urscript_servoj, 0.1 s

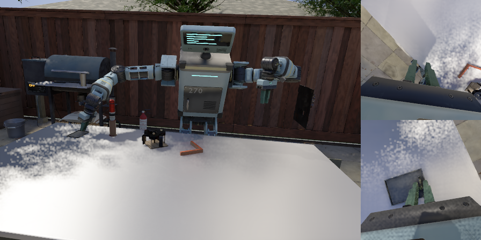R joints 83 87 -83 76 -112 69 107, 343 -752 29, -13 -40 -91, -95 31 1, 13. L joints 129 67 -86 118 102 -101 84, 423 323 271, 0 0 -100, 52 -86 0, 22. Torso joints 405. Base. Camera 1757 -139 522, -96 0 -28, -2 100 5
servoj([1.4430, 1.5114, -1.4420, 1.3255, -1.9491, 1.2037, 1.8650]) # right
rq_move(224) # right
servoj([2.2583, 1.1614, -1.5021, 2.0650, 1.7798, -1.7683, 1.4710]) # left
rq_move(205) # left
set_torso([0.405])
set_base([0.000, 0.000, 0.0000])

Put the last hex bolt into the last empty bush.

servoj([1.4627, 1.5582, -1.4121, 1.3886, -1.9470, 1.2510, 1.8620]) # right
rq_move(255) # right
